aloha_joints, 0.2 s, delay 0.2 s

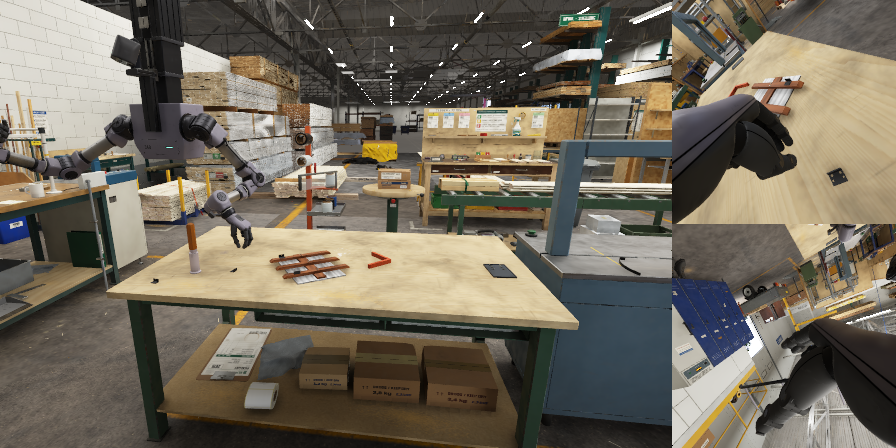R joints 27 48 84 -46 63 -6, 578 -352 1377, 84 37 39, -28 92 -27, 96, tips 15 -12 123, 26 102 126, 5 106 125, -16 106 122, -40 103 103. L joints -40 24 122 -17 -92 109, 183 462 874, 0 0 -100, 6 -100 0, 12, tips 15 -33 125, 22 -60 125, 5 -61 126, -11 -40 66, -27 -37 59. Torso joints 553. Base. Camera 1557 1299 1384, -93 -27 -26, -28 96 0
[-0.693, 0.426, 2.126, -0.289, -1.598, 1.902, 0.13, 0.015, -0.033, 0.125, 0.022, -0.060, 0.125, 0.005, -0.061, 0.126, -0.011, -0.040, 0.066, -0.027, -0.037, 0.059, 0.470, 0.833, 1.468, -0.801, 1.096, -0.105, 1.00, 0.015, -0.012, 0.123, 0.026, 0.102, 0.126, 0.005, 0.106, 0.125, -0.016, 0.106, 0.122, -0.040, 0.103, 0.103, 0.553, 0.000, 0.000, 0.000]

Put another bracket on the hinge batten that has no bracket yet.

[-0.693, 0.430, 2.127, -0.286, -1.597, 1.906, 0.12, 0.014, -0.032, 0.125, 0.021, -0.060, 0.125, 0.005, -0.061, 0.126, -0.011, -0.040, 0.066, -0.027, -0.037, 0.060, 0.472, 0.829, 1.467, -0.804, 1.095, -0.105, 1.00, 0.015, -0.013, 0.123, 0.026, 0.105, 0.124, 0.005, 0.106, 0.125, -0.016, 0.106, 0.122, -0.040, 0.102, 0.103, 0.553, -0.008, -0.007, -0.067]
